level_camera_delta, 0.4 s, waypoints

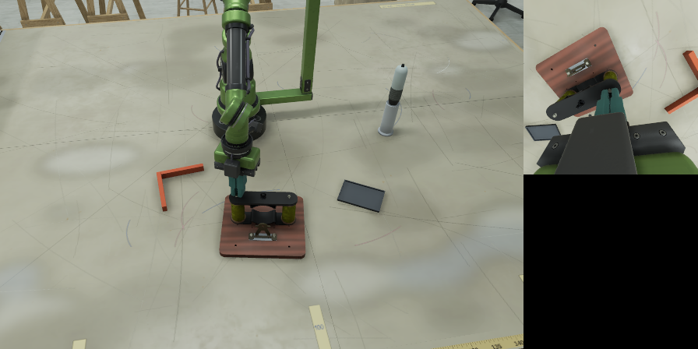R -58 779 705, -2 100 -7, -96 0 29, 6. Camera 1652, 0 72 70, 100 0 0

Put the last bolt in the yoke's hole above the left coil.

R500503502489500503494
